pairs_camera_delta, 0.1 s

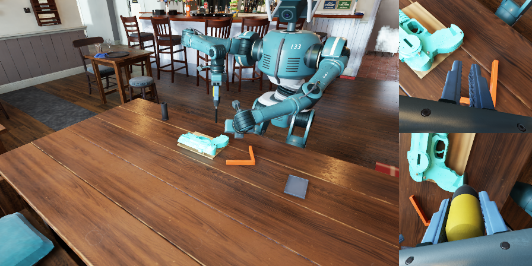R 84 -182 1146, 1 86 51, 11 -51 85, 37. L 157 -9 1012, 0 16 99, 100 4 -1, 12. Base. Camera 1443, -3 -86 -51

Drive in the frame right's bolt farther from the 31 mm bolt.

R: position x=+35 y=+20 z=-22 rotation rx=-0.4 ry=+0.1 rz=-0.3 grip=-37 | L: position x=+0 y=+0 z=+0 | base forward=+0 left=+0 turn_left=+0.0
